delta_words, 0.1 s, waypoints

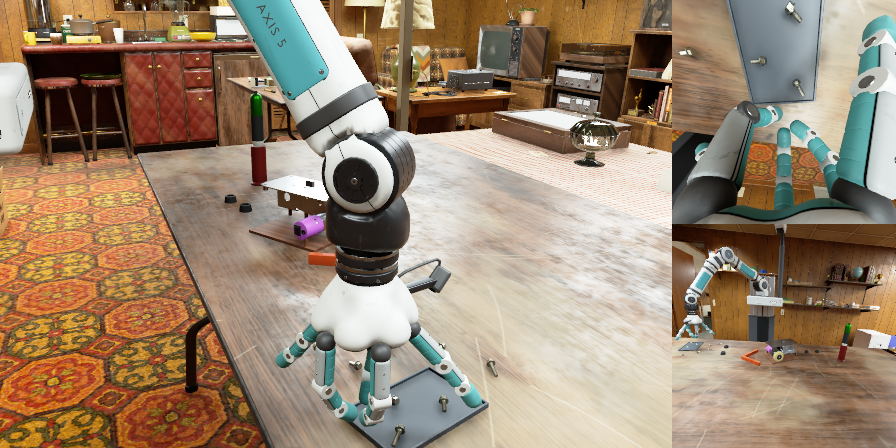R 29 387 508, -1 100 0, -34 0 -94, 16, tips 0 -16 147, 108 -35 134, 9 13 146, -9 13 146, -105 -34 136. Base. Camera 437, 0 35 94, 100 0 0

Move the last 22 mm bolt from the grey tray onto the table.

R right 2 up 1 near 11 cw 3 open 2t500499500i505498496m500501500r500501500l495499496 B500500500
